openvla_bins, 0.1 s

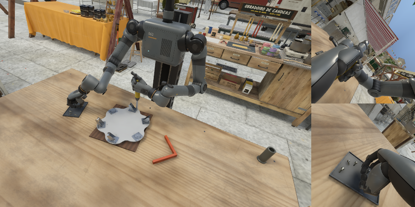R -500 24 953, -13 77 63, -99 -13 -5, 0, tips 17 39 107, 25 54 108, 6 44 68, -13 42 60. L -121 -163 911, -40 -71 58, 86 -8 50, 0, tips 70 -93 79, 24 -40 73, 6 -39 71, -13 -35 67. Camera 690, 11 -77 -63

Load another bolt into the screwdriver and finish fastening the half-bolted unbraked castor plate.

128 130 129 128 128 128 1 128 128 128 128 128 128 128 128 128 128 128 128 128 128 128 128 128 128 0 128 128 128 128 128 128 128 128 128 128 128 128
